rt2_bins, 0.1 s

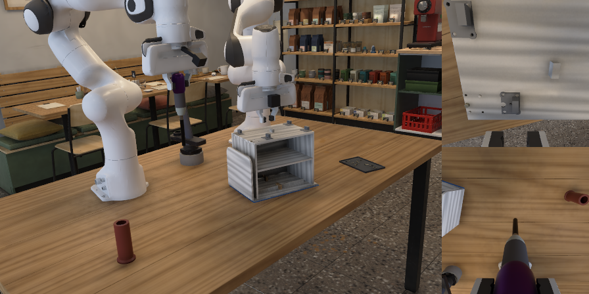R 419 -360 1176, 0 0 -100, 1 -100 0, 36. L 461 -47 1021, -1 0 -100, 31 95 0, 20. Camera 1324 -1063 1343, -70 65 -30, 69 72 -6

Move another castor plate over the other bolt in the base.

0 128 128 128 128 128 128 170 128 127 126 128 128 128 190
